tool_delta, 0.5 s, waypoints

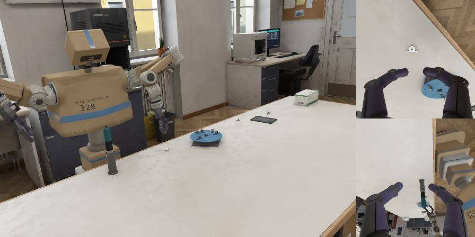R -593 367 1039, 39 90 20, -42 -1 91, 56, tips 0 -36 146, 0 36 146. L -100 544 1449, 22 97 -5, 13 2 99, 28, tips 0 23 130, 0 -22 130. Base. Camera 643, -2 31 95, 100 7 0

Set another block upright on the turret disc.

R500500500501500501501t500500500i500500500 L524487542500497510501t500500500i500500500 B500500500
